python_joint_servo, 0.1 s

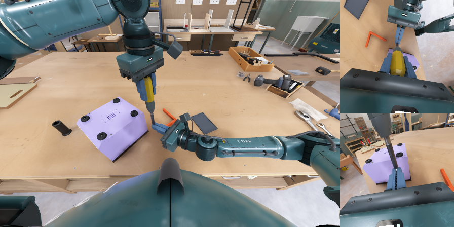R joints 55 39 -92 127 -20 -34 -101, 391 60 181, 54 82 -19, 83 -56 -1, 2. L joints 107 27 -82 103 109 -102 -45, 396 68 339, 0 0 -100, -83 56 0, 29. Torso joints 379. Base. Head 0 46. Camera 110 0 548, 69 0 -72, 0 -100 0
right.servo_j([0.964, 0.681, -1.613, 2.209, -0.355, -0.590, -1.768])
right.gripper.move(0.002)
left.servo_j([1.869, 0.471, -1.429, 1.799, 1.895, -1.773, -0.790])
left.gripper.move(0.029)
torso.move(0.379)
base.move(0.000, 0.000, 0.000)
head.move(0.001, 0.803)

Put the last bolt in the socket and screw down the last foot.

right.servo_j([0.964, 0.681, -1.610, 2.213, -0.357, -0.591, -1.766])
right.gripper.move(0.000)
left.servo_j([1.883, 0.468, -1.428, 1.788, 1.909, -1.780, -0.794])
left.gripper.move(0.000)
head.move(0.002, 0.801)
